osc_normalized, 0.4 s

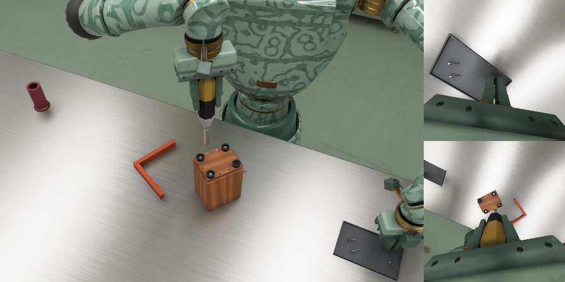R 477 -126 324, 13 5 -99, 38 -92 0, 33. L 580 325 18, 0 1 -100, -15 99 1, 6. Base. Camera 1066 -32 933, -62 -9 -78, -14 99 0

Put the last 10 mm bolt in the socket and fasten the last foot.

[0.000, 0.000, 0.000, 0.000, 0.000, 0.000, 1.00, -0.002, -0.005, -0.009, 0.000, 0.004, 0.001, 0.63, 0.000, 0.000, 0.000]
